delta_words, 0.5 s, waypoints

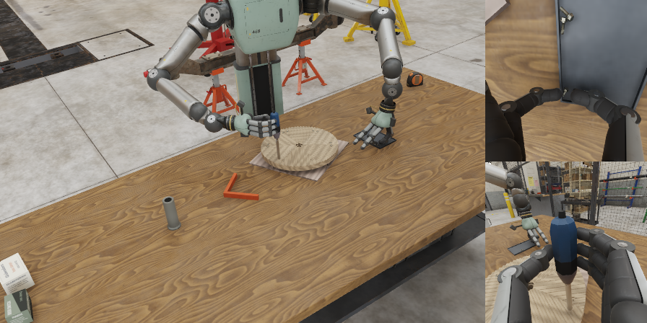R 23 844 1570, 97 0 -25, -25 -2 -97, 25, tips 0 -23 145, 23 20 147, 0 19 146, -23 19 146. L 434 1032 1660, -22 97 -10, 86 24 46, 10, tips 0 15 129, 23 -103 129, 0 -13 130, -23 -103 129. Base. Camera 1801, -6 53 84, 99 11 0

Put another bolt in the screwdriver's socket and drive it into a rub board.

R down 8 tipaway 0 close 15t500531486i500483494m500482493r500481493 L left 1 down 3 near 1 close 3t500497500i500501500m500503500r500500500 B500500500
